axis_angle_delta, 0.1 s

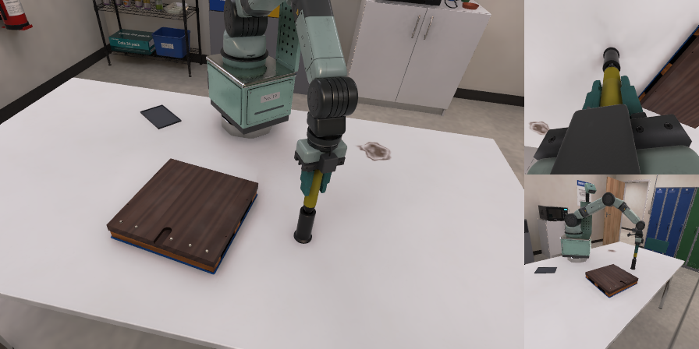R 164 544 179, 0 0 -100, 96 -27 0, 30. Camera 597 930 684, -45 -62 -65, -83 55 5

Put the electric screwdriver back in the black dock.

position: 0.0 0.0 -0.9; rotation: -0.97 0.17 -0.16 0.1; gripper: 0.0
